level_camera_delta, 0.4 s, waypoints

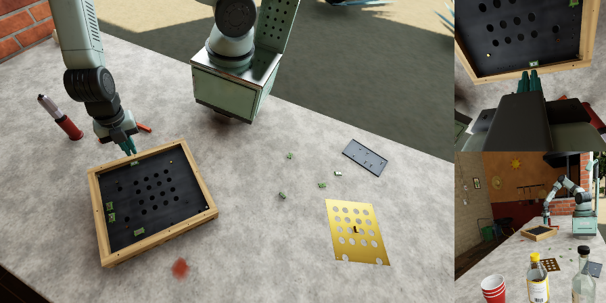R -259 535 342, 8 99 -10, -90 3 -43, 6. Camera 644, 5 84 54, 100 -6 0

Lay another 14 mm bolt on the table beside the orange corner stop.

R503519560446505475494
